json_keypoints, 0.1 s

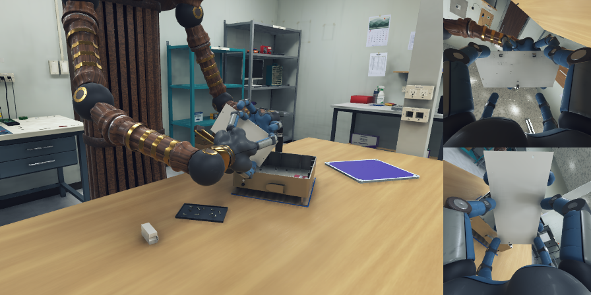R 655 -6 988, -35 94 0, 91 34 26, 124, tips 0 -71 179, 74 3 179, 3 72 179, -74 -3 179. L 616 30 1006, 34 -94 0, 24 8 -97, 149, tips 0 84 179, 84 0 179, 0 -85 179, -84 0 179. Base. Camera 1220 -706 1198, -67 70 -25, 72 70 1
{"right": {"points": [696.6, -118.9, 988.4, 589.5, -30.6, 969.7, 720.1, 17.9, 1006.7], "thumb": [0.0, -71.5, 178.9], "index": [74.3, 3.5, 179.1], "middle": [3.2, 72.4, 179.0], "ring": [-73.5, -3.0, 179.0]}, "left": {"points": [575.4, 143.2, 1005.9, 636.7, 37.4, 924.6, 595.9, 23.4, 1088.3], "thumb": [0.0, 84.3, 178.8], "index": [84.4, 0.0, 178.9], "middle": [0.2, -84.5, 179.0], "ring": [-84.5, 0.0, 178.9]}, "base": [0.0, 0.0, 0.000]}

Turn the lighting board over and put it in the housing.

{"right": {"points": [696.7, -119.1, 988.4, 596.3, -28.3, 971.7, 713.5, 15.2, 1004.8], "thumb": [0.0, -62.5, 177.9], "index": [58.8, -0.1, 177.8], "middle": [0.3, 59.0, 177.8], "ring": [-58.7, 0.1, 177.8]}, "left": {"points": [578.4, 135.0, 1003.7, 639.3, 28.9, 922.6, 599.3, 15.6, 1086.6], "thumb": [0.0, 84.4, 178.8], "index": [84.7, 0.0, 178.9], "middle": [0.2, -84.8, 179.0], "ring": [-84.8, 0.0, 178.7]}, "base": [0.0, -0.1, 0.000]}
